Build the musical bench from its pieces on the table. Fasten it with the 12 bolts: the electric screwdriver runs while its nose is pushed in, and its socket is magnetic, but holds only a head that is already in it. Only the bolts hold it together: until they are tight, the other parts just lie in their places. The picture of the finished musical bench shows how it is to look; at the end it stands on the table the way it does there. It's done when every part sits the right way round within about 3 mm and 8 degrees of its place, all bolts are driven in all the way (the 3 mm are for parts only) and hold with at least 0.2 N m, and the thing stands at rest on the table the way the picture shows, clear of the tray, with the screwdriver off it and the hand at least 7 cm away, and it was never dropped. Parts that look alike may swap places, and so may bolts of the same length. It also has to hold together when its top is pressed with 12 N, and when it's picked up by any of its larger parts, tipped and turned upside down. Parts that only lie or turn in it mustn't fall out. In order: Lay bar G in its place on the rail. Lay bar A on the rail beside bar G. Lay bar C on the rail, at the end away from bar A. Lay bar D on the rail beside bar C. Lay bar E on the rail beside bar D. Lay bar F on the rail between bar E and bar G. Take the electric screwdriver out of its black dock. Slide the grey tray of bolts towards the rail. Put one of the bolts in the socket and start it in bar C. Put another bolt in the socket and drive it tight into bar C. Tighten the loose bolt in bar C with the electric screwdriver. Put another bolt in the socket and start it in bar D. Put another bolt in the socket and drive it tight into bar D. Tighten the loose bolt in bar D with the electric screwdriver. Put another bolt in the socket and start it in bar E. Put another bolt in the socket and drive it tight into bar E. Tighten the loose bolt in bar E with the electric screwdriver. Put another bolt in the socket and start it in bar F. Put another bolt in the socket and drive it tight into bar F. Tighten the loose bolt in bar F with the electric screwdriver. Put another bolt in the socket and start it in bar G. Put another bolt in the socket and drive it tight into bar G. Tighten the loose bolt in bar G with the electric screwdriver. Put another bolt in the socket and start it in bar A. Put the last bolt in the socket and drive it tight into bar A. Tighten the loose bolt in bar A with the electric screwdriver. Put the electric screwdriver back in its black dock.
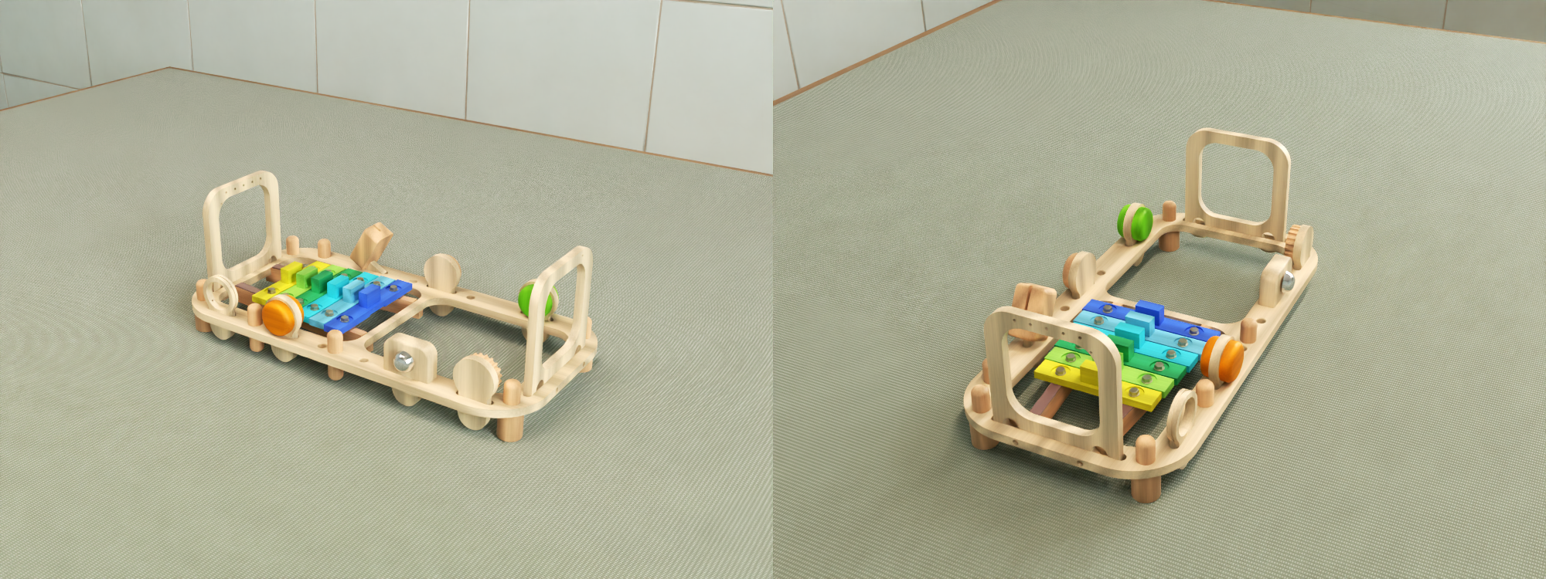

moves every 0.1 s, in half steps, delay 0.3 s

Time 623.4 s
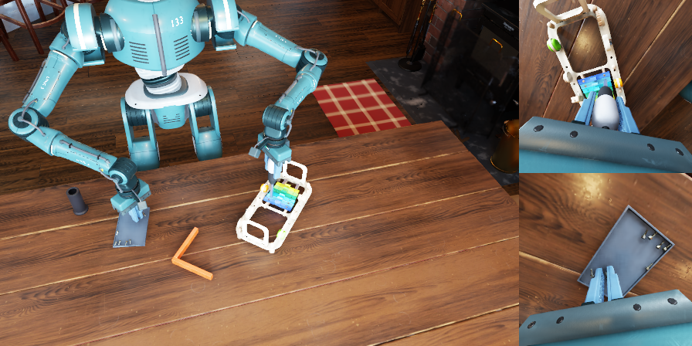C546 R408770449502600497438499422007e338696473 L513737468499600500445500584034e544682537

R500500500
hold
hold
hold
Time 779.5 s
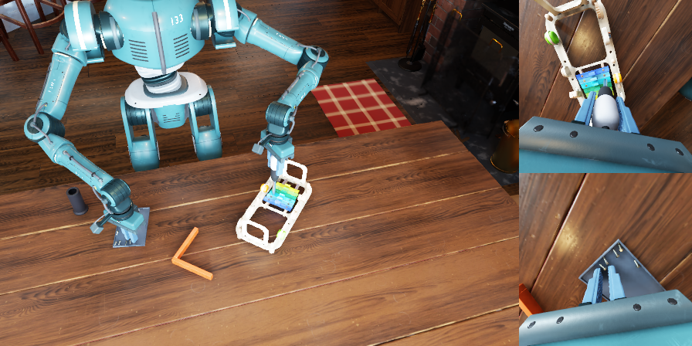C546 R406772428498600497412500547012e348701474 L515737471499600499445500583034e546681541

hold
hold
hold
hold
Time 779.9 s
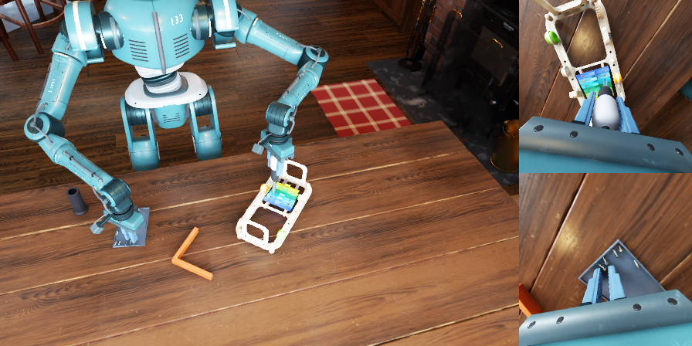C546 R406772428498600497412500547012e347701474 L515737471499600500445500583034e546681541

R500502498500500500488
hold
hold
hold
R502500500
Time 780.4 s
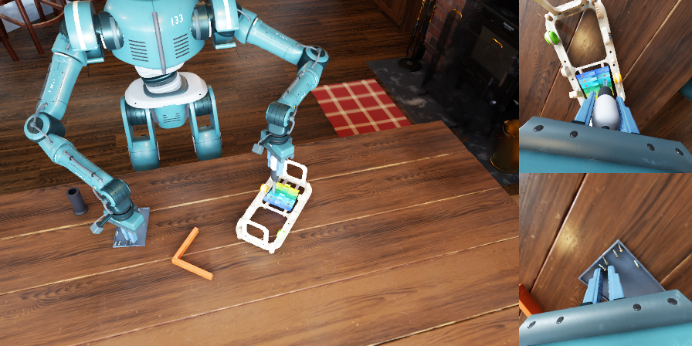C546 R406772428498600497412500547007e347701474 L515737471499600499445500583034e546681541

R502496500
R502492500
R500488498
R500490498
hold
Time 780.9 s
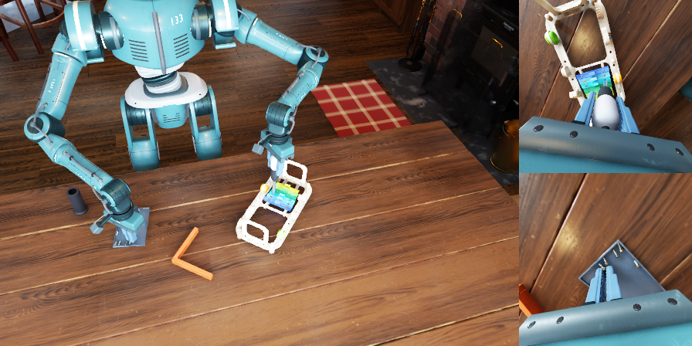C546 R406771428498600497412500547006e347701474 L515737471499600499445500583034e546681541

hold
hold
hold
hold
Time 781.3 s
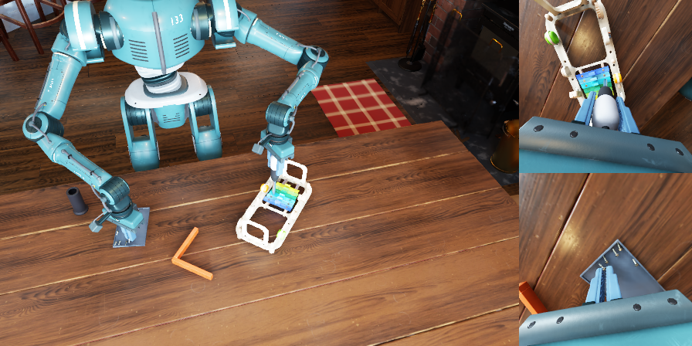C546 R406769428498600497412500547006e347700474 L515737471499600499445500583034e546681541

R500500500
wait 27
R502500502
R503502506
R503502514
R504504520
R505504524
R504506522
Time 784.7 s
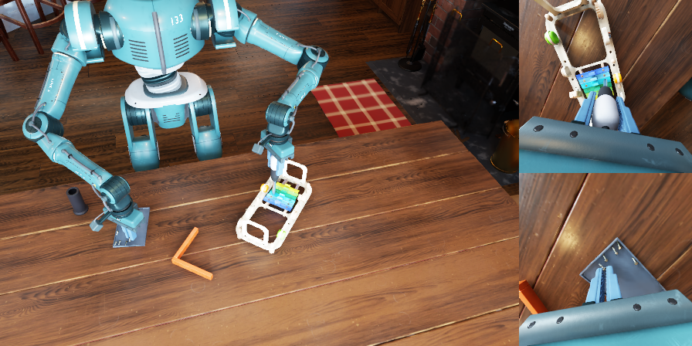C546 R407769429498600497412500547006e347700474 L515737471499600499445500583034e546681541

R505506517
R504508509
R503508504
R500506500500500500515
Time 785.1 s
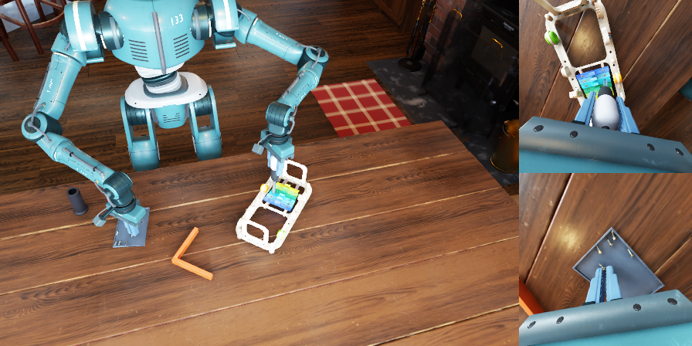C546 R407770434498600497412500547006e345701475 L515737471499600499445500583034e546681541

R500502500500500500504
hold
hold
hold
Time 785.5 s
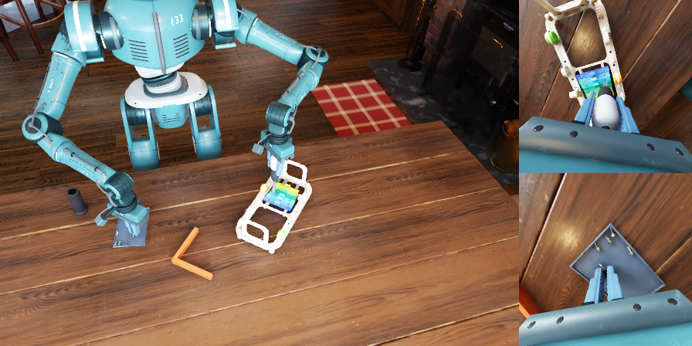C546 R407771434498600497412500547011e345702475 L515737471499600499445500583034e546681541

R500498498
R502492498
R501482496500496500503
R498474492500490502503
R497474482500478502496
R497478476500466500500
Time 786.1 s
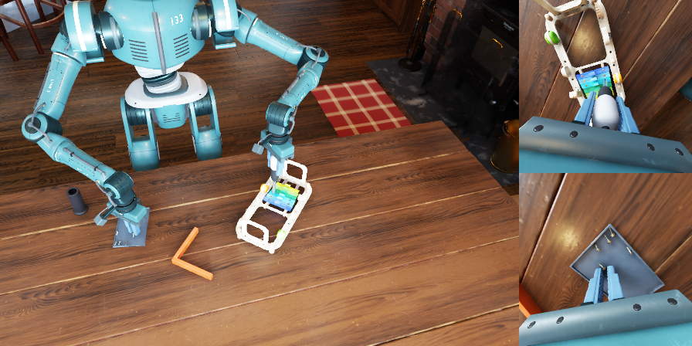C546 R407771434498600497412500547009e345702475 L515737471499600499445500583034e546681541

R495490472500460500500
R494502471500460500500
R498514478502470500500
R499516486500482500500
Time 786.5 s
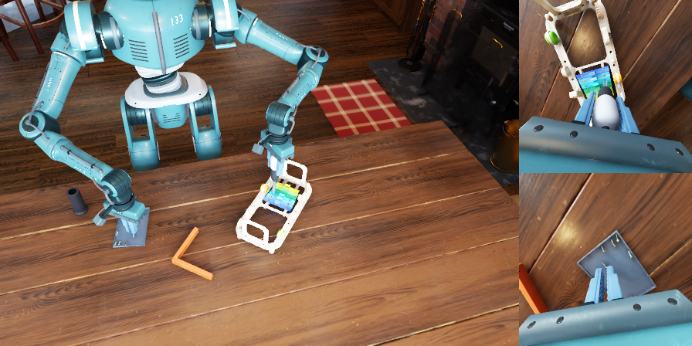C546 R407765432498600497406500533007e345699474 L515737471499600499445500583034e546681541

R501512496500492500500
hold
hold
hold
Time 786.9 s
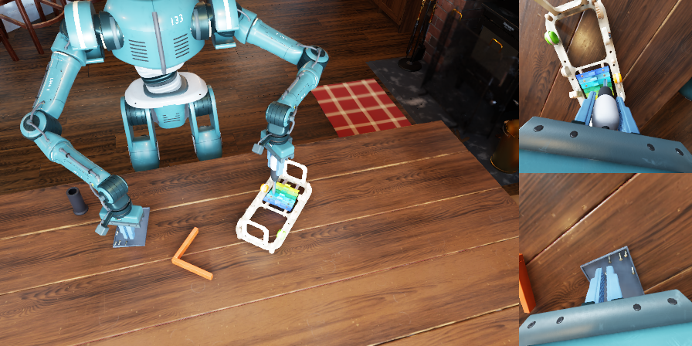C546 R406767427499600497401500512007e347698472 L515737471499600499445500583034e546681541

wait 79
R500502500500502500500
R501504504500506500500
R503506506500506500500
R503508506
R503508506
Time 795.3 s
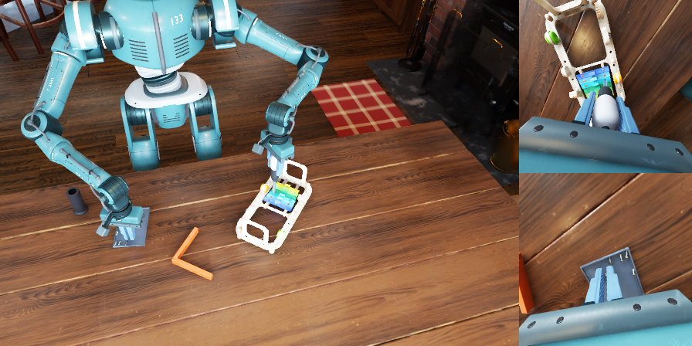C546 R406768427499600497401500511007e347698472 L515737471499600499445500583034e546681541

R503508506
R503510504
R500512502
R500512500
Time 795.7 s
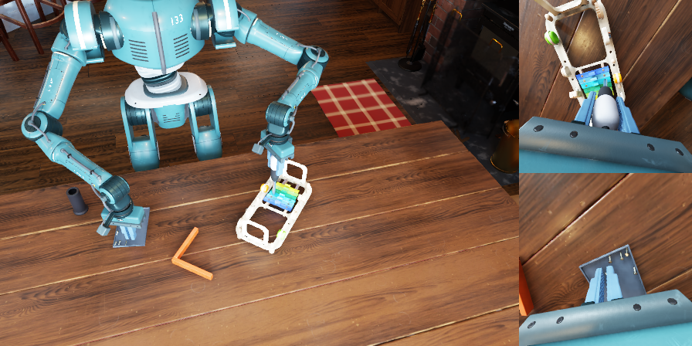C546 R407769429499600497401500514007e347699473 L515737471499600499445500583034e546681541

R500512500
R502510500
R500510500
R500500500 L500512500
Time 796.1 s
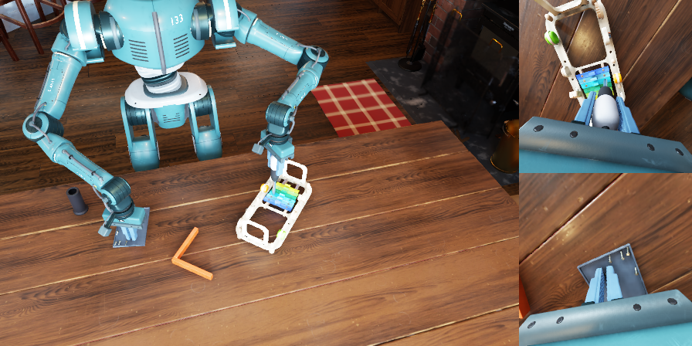C546 R407771429499600497401500514007e347700473 L515737471499600499445500583034e546681541

hold
hold
hold
hold
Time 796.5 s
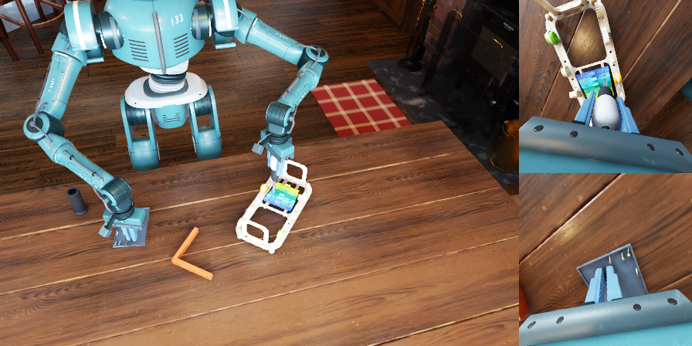C546 R407772429499600497401500514007e347700474 L515737471499600499445500583034e546681541

hold
R502502498500500500493
hold
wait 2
R500500500
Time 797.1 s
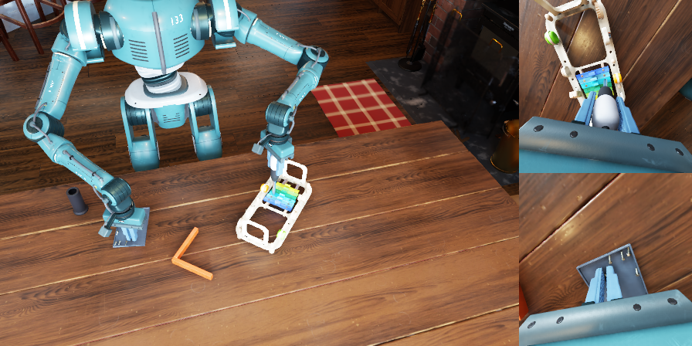C546 R407772429499600497401500514003e347700474 L515737471499600499445500583034e545681541

R500498500
R500492500
R500486500
R500484500
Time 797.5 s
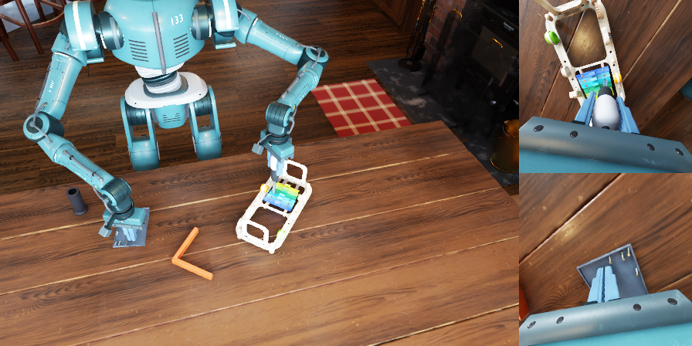C546 R407772429499600497401500514002e347700474 L515737471499600499445500583034e545681541

hold
R502498500
hold
hold
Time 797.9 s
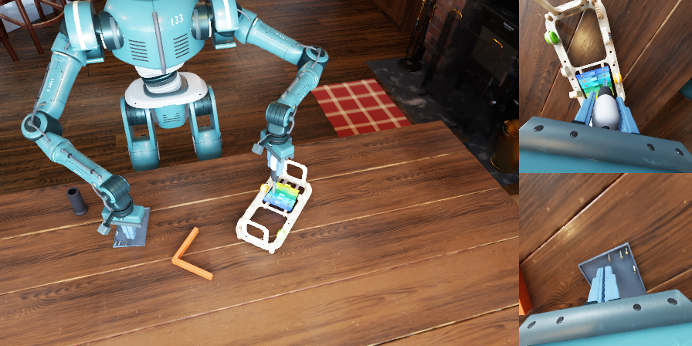C546 R407769429499600497401500514002e346700473 L515737471499600499445500583034e545681541

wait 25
L500510502
L500506500
L500504500
L500502500
L500502502
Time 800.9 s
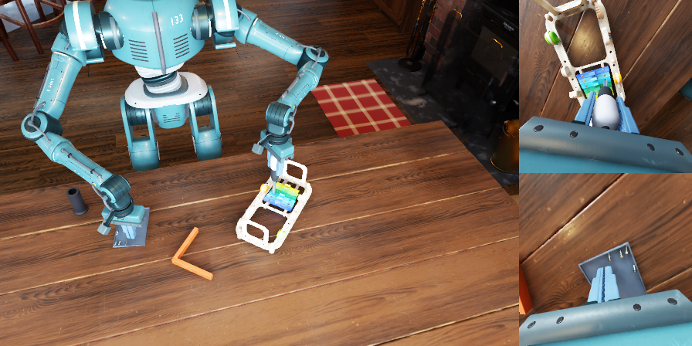C546 R407769429499600497401500514002e346700473 L515737471499600499445500583034e546681541

hold
hold
hold
hold
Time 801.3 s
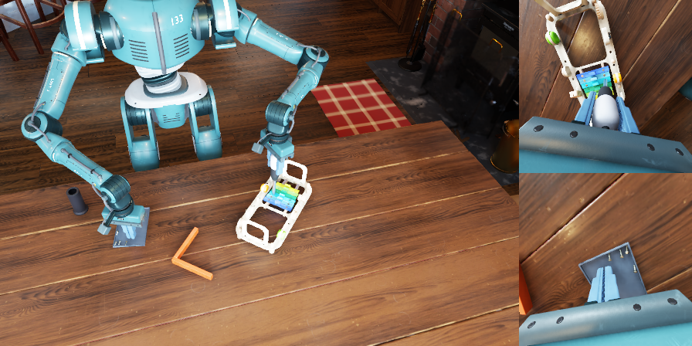C546 R407769429499600497401500514002e346700473 L515737471499600499445500583034e546681541

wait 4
L500508500
L500510500
L500510500
L500510500
hold
L500512502
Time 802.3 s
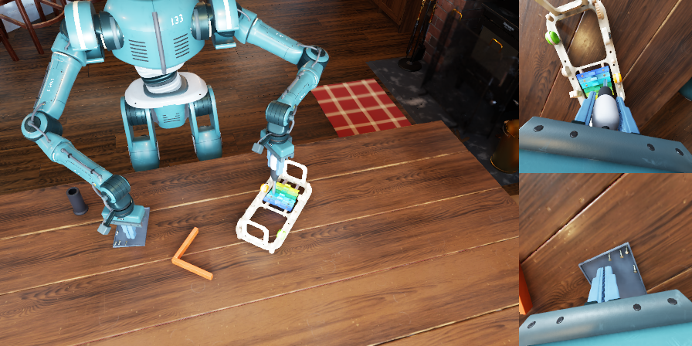C546 R407769429499600497401500514002e346700473 L515737471499600499444500583034e546681541

hold
hold
L500510500
hold
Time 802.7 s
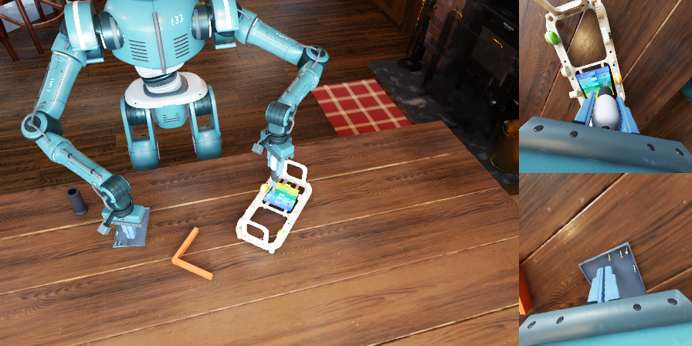C546 R407769429499600497401500514002e346700473 L515737471499600499445500583034e546681541

L500512500
hold
hold
hold
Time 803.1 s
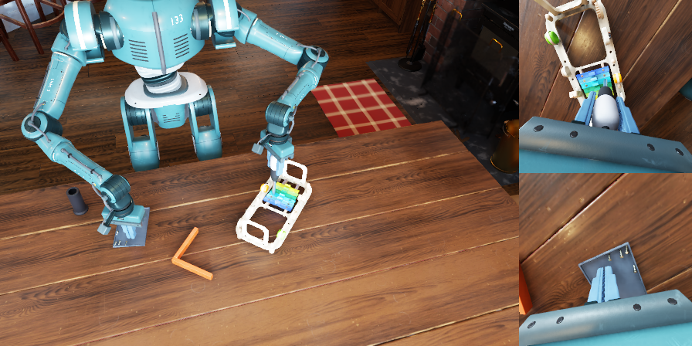C546 R407769429499600497401500514002e346700473 L515737471499600499445500583034e546681541

hold
hold
hold
hold
Le489534504
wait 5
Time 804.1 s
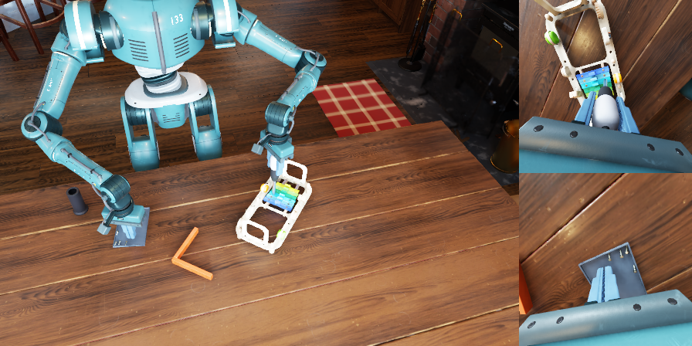C546 R407769429499600497401500514002e346699473 L515737471500600499445500583034e544685541

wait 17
L500510502
L500508502
L500504502
L502502500502500502500
L507500495505500507500
L515500493507500513500
L520502490510500519500
L526504487512500522500
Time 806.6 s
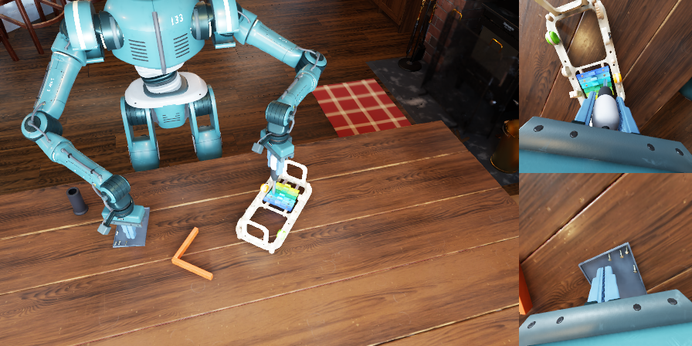C546 R407769429499600497401500514002e346699473 L515737471499600499445500583034e544685541

L530506484515500526500
L533510481518500529500
L533510483516500530500
L530508486513500526500
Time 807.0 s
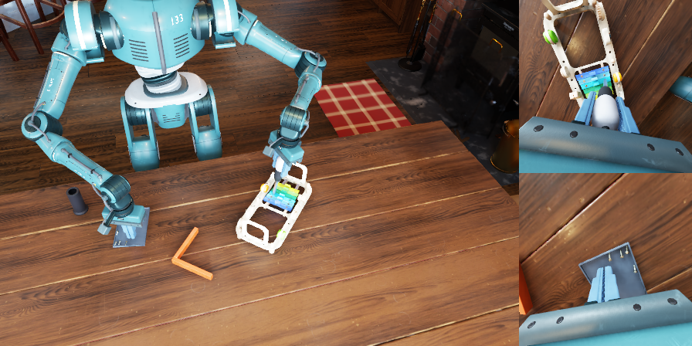C546 R407769429499600497401500514002e346699473 L519736469485599506446487583034e543685539

L524502489510500519500
L519496490509500513500
L509486494
L502478498500500498500
